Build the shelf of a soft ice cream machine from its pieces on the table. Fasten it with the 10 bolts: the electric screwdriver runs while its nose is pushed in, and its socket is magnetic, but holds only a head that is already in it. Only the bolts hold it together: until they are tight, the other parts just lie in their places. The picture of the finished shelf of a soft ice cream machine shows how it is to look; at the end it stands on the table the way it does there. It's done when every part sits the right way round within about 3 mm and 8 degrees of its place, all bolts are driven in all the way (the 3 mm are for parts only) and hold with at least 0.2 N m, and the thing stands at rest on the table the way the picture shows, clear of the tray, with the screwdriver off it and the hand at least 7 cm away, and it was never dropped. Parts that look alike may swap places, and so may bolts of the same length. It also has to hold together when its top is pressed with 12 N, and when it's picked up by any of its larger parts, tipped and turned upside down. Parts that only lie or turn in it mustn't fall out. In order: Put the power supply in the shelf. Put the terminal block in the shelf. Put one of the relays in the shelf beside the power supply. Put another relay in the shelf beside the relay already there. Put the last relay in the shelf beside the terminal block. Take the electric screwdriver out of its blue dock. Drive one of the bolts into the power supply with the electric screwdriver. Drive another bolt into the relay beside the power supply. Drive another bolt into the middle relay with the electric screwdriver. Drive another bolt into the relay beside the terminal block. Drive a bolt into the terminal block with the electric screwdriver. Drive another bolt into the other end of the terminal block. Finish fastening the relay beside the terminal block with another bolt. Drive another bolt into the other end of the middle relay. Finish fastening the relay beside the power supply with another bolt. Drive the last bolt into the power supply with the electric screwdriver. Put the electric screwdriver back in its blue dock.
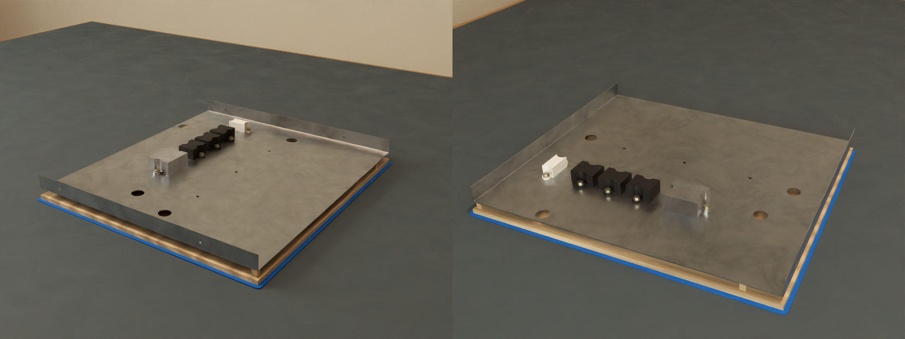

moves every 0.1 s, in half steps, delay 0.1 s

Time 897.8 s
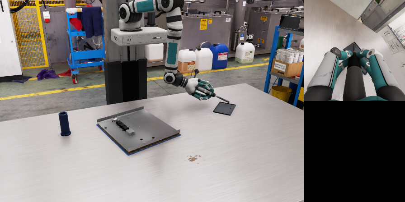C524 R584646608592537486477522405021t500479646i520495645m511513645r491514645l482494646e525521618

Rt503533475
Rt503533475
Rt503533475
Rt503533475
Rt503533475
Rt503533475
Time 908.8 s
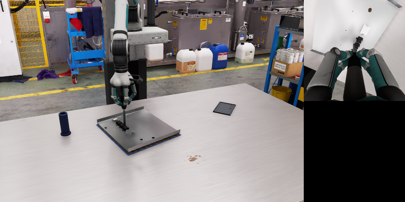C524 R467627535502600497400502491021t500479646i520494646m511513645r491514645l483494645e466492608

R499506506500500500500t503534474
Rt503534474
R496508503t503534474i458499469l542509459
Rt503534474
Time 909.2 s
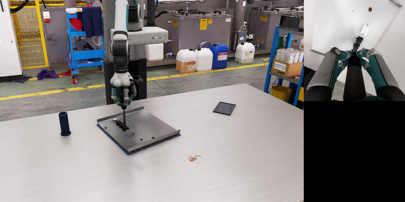C524 R467627535502600497400501491021t500479646i520494646m511513645r491514645l483494645e466492608

R498508502t503534474i457499468m478469467
R501508504t503534474r518472475
R501508504t503534474
Rt503534475i458499469
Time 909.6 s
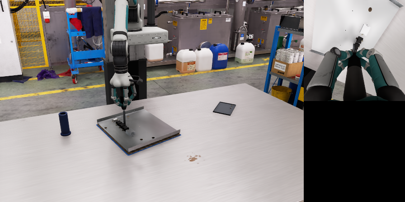C524 R467628535502600497400502491021t500479646i520494646m511513645r491513645l483493645e466492608

Rt503534475
Rt503534475
Rt503534474i457500468
R499510504t503531479i462497476m481472474r514477481l538508466
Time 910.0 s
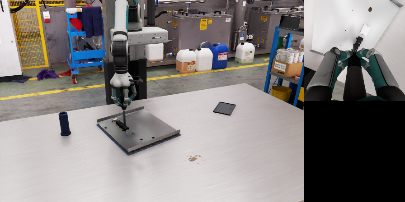C524 R467628535502600498400501491021t500479646i520494646m511513645r491513645l483493645e466492607

R499514504t503525485i469496483m485476481r511481486l532507476
R499520506t502521488i474496487m488479485r509483489l527506482
R499524506t502519490i478497489m490482487r507485490l523505485
Rt500516492i479506488m487485488r511485489l520507488
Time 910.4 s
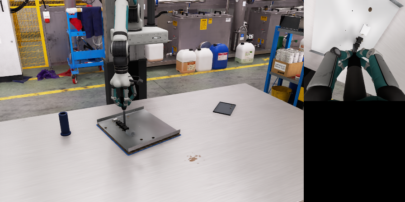C524 R467628535502600497400501491021t500478646i520494646m512513645r491514645l482493646e466492607

R501526506t500515493i481506489m488486490r510486490l518507489
R499528506t500514493i482505490m489487490r509487491l517507490
Rt500513494i483503491m490487491r509488492l517506491
R499528508i484503492m491488492l516506491
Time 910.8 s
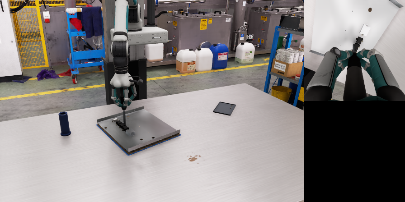C524 R467628535502600497400501491022t500478646i520496645m510514645r490514645l482493646e466493607

hold
Rt500512495i485502493r508489493l515506492
R499528506
R499530506m492489493l515505492
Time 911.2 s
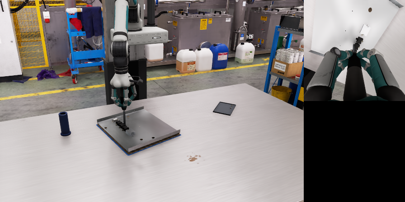C524 R467628535502600497400502491022t500478646i520496645m510514645r490514645l482494646e466493607

hold
hold
hold
Rl514505492
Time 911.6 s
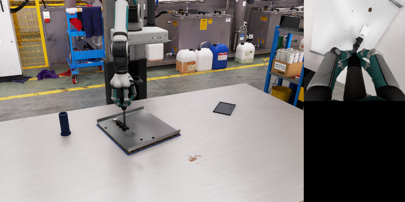C524 R467628535502600497400502491022t500478646i520496645m510514645r490514645l482494646e466493607

hold
R499530508
R499530508r504487494
Rl515500493
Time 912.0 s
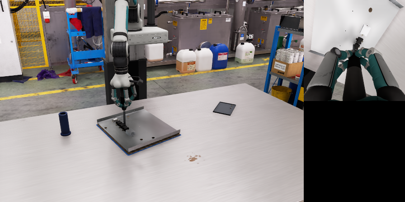C524 R467628535502600497400502490023t500478647i519492645m513512645r493516645l481497645e466493607

Rt500512494
hold
hold
hold
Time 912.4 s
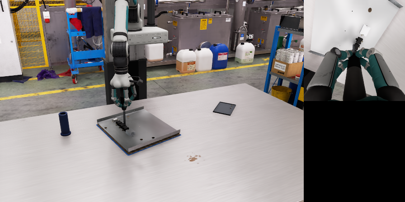C524 R467628535502600496400502491023t500478647i519492645m513512645r492516645l480497645e466493607

hold
R499532508t500507497i492503497m494495497r503493497l509501497
Rt500501500i499500500m499499500r500499500l501500500
Rt500499500i501500500m500501500r500501500l499500500
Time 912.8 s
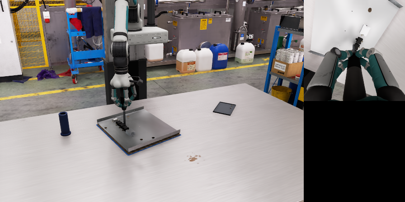C524 R467629535502600496400502491023t500478647i519492645m513513645r492516645l480497646e466493607

Rm500501500
Rt500499500i501500500m500501500r499500500
Rm500501500r499500500l499499500
Rt500497500i503499500m502503500r498502500l497498500
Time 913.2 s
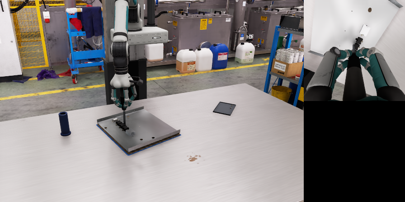C524 R467629535502600496400502491026t500476647i521491646m514514646r491518645l478497646e466493607

Rt500496499m502503499r498503499
Rt500497500r498502500
Rt500499500i501501501m501504501r497502501l499498501
R502530510t500501500m500504501r496501501
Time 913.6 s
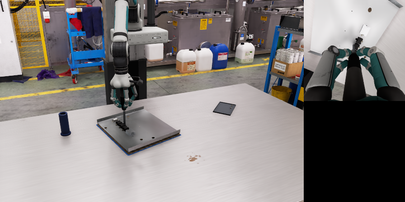C524 R467629535502600496400502491032t500472647i524491646m516516645r490520645l476495646e466493607

Ri501501500r496501501l499498500
R502530510m500502501r497501501l500498500
R500530510i501500500m500502501
Rt500503500i497501501m498499501r501498501l503500501
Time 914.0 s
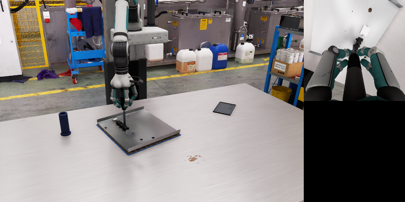C524 R467629535502600496400501491036t500473647i524492646m516520646r485521646l475493646e466493607

Rt500507500i494502500m496496500r503495500l506502500
Rt500505500i493503500r503496500l505501500
Rm496495500r503495500l506502500
Rt500500499i500500499m497496500r503496500l501500500
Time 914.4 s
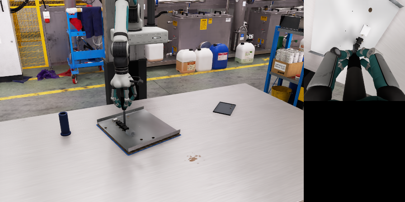C524 R467629535502600496400502491029t500477647i521493647m513518647r487518647l479493647e466493607

Rt500502499i497501498m499499499r501499499l502500499
Rt500514493i481506489m490486489r510486490l518506489
Rt500526484i465512475m480473475r520473475l534511475
Rt500534475i456515460m474465461r525465461l543514460
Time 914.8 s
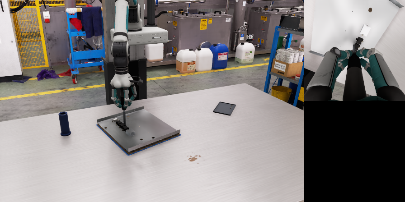C524 R467629535502600496400502491025t500478647i521493647m512516646r489516646l480494647e466493607

Rm475465462r525466462l542513461
Ri457514461
Rr524467463l541513462
hold
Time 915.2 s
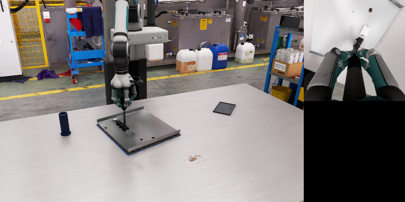C524 R467629535502600496400502491022t500480646i519494646m510515646r489514645l482494646e466493607

hold
R499526508
R499524508
R499518506
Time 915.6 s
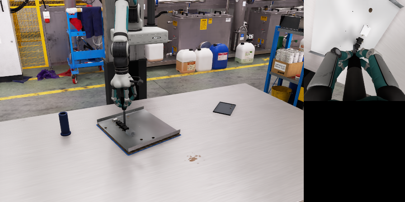C524 R467629535502600496400502491022t500480646i519494646m510515646r489514645l482494646e466493607

R499512506
R499500506
R499488508
R499474508
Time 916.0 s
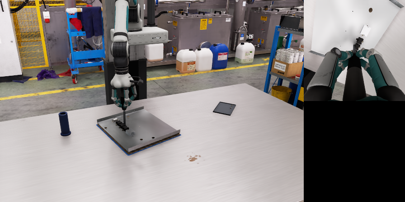C524 R467628535502600497400502491022t500480646i520494646m511515646r490515645l482495646e466491608

R499460506
R498452502r524466463
R498462500
R498478500
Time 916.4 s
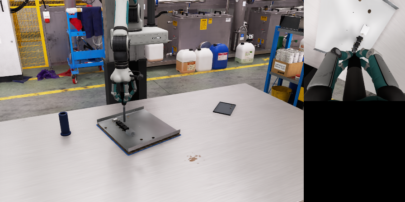C524 R467621536502600497400502491022t500480646i519494646m511515646r490515646l482495646e466488611

hold
hold
hold
hold
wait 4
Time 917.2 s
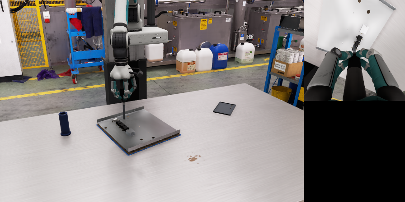C524 R467619536502600498400501491022t500480646i519494646m510515646r489514646l482494646e466486612

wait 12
Rl541512462
hold
hold
hold
hold
hold
hold
hold
hold
hold
Rl541513462
hold
hold
hold
hold
hold
hold
hold
Ri457514460
hold
hold
hold
hold
R493498497
R484502491
R475508486
R473512484500500498500
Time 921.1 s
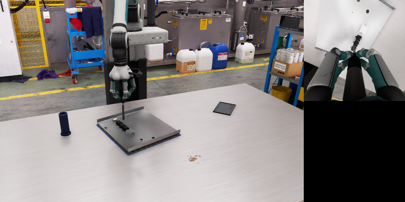C524 R465620534502600498400501491022t500480646i519494646m510515646r489514646l482495646e465488610

R479518485
R486522490498500498500
R495520497
R500514502
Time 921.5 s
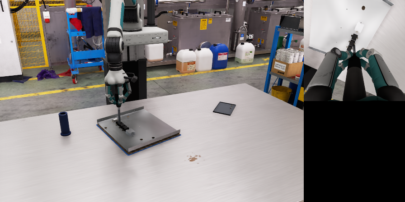C524 R461625531503600497400503491022t500480646i519494646m510515646r489514646l482495646e463493607

R503510504
R501508504
R501508504
R501510504r525467463
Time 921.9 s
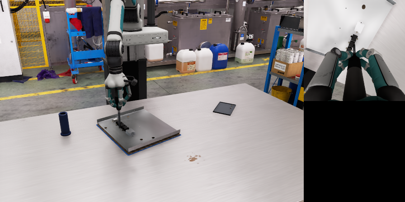C524 R461627531503600497400503491022t500480646i519494646m510515646r489514646l482495646e463494607

R499512504
R499512504l541512462
R499512504
Ri457515460r523466463
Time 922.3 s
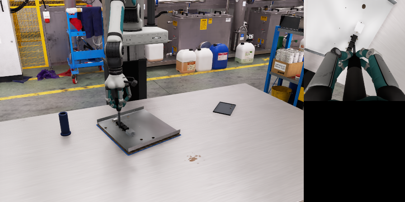C524 R461629532503600497400503491022t500480646i520493646m512514646r491515645l482496646e463495606

Ri457516460l541509463
R501504504t500532477
R501496504l541511463
R501486504
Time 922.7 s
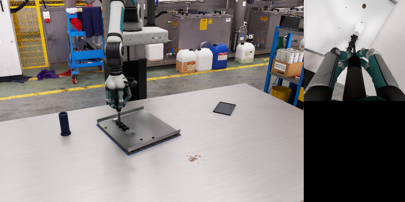C524 R461629531503600497400503491022t500480646i520494646m511515646r490515645l482495646e463495606

R501474504
R501460504
R499456504l541511462
R496466503
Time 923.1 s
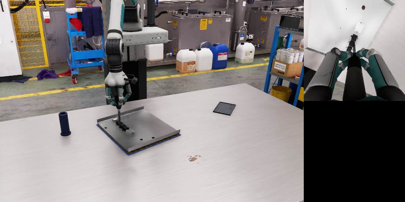C524 R462624532503600496400502491022t500480646i520494646m511515646r490515645l482495646e463491608

R496480501
hold
hold
hold
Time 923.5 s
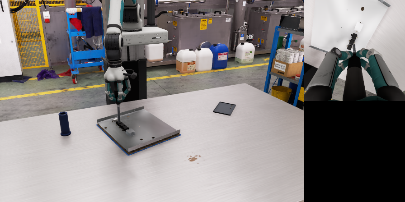C524 R461620532503600497400503491022t500480646i520494646m511515646r490515645l482495646e463489610

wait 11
Rm474466462
hold
Rr523466463
hold
hold
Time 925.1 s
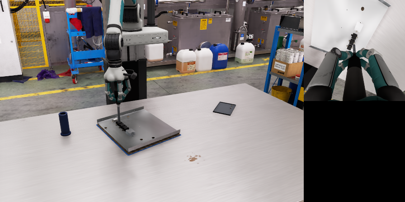C524 R461620532503600497400503491022t500480646i520494646m510515646r490514645l482495646e463489610

hold
hold
hold
Ri456514459
hold
hold
hold
hold
hold
Rm475466462
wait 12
Rm475466463r523466464
hold
hold
hold
hold
hold
hold
hold
hold
Rm476465463
hold
hold
hold
hold
hold
hold
hold
hold
hold
hold
Rm475466463
hold
hold
hold
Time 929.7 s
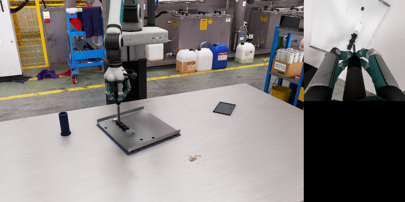C524 R461620532503600497400503491022t500480646i520493646m510515646r490514645l482495646e463489610

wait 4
Rt501532477
Rt501532477
Rt501532477
Rt501532477
Rt501532477
Rt501532477
Rt501532477
Rt501532477
Rt501532477
Rt501532477
Rt501532477
Rt501532477
Rt501532477
Rt501532477
Rt501532477
Rt501532476
Rt501532476
Rt501532476i456515458
Rt501532476
Rt501532477m476465463
Rt501532477
Rt501532476
Rt501532476r523467464
Rt501532476
Rt501532476
Rt501532476
Rt501532476
Rt501532476
Rt501532476
Rt501532476
Rt501532476
Rt501532476
Rt501532476
Rt501532476
Rt501532476
Rt501532476
Rt501532477
Rt501532477
Rt501532477
Rt501532477
Rt501532477m475466463l541511463
Rt501532477
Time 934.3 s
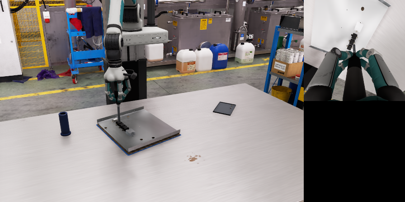C524 R461620532503600497400503491022t500480646i520494646m511515646r490514645l482495646e463489610

Rt501532476
Rt501532476
Rt501532476
Rt501532477
Rt501532477
Rt501532477
Rt501532477
Rt501532477
Rt501532477
Rt501532477
Rt501532477
Rt501532477
Rt501532477
Rt501532477
Rt501532477
Rt501532477
Rt501532477
Rt501532477
Rt501532477
Rt501532477
Rt501532477
Rt501532477
Rt501532477
Rt501532477m476465463
Rt501532477
Rt501532477
Rt501532477r523467465
Rt501532477
Rt501532477
Rt501532477
Rt501532477
Rt501532477
R500498502t501532477
R500506500t501532477
R500516498502500500500t501532477
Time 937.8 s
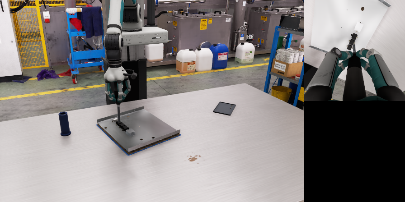C524 R461620532503600497400503491022t500480646i520494646m511515646r490514645l482495646e463489610

R500522498t501532477
R502522502t501532477
R503518504t501532477
R501512504t501532477
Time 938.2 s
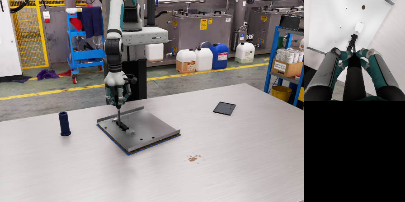C524 R461625531503600498400503491022t500480646i520494646m511515646r490514645l482495646e463493607

R501512504t501532477
R501512504t501532477
R501510504t501532477
R499512506t501532477
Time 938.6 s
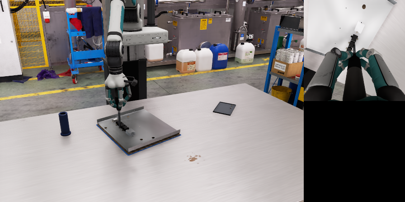C524 R461627531503600497400503491022t500480646i520494646m511515646r490514645l482495646e463494606

R499512506t501532477
R499512506t501532477l541510463
R499508504t501532477m474466463r522466465
R500504502t501532476r520465465l541507463
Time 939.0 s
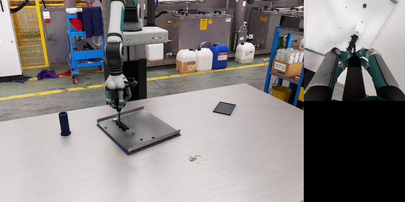C524 R461629532503600497401503490022t500480646i520492646m513514646r492515645l482496646e463495606

R500498502t501532476
R500488502t502532477i456514457l541509463
R501474504t502532477
R501460504t502532477
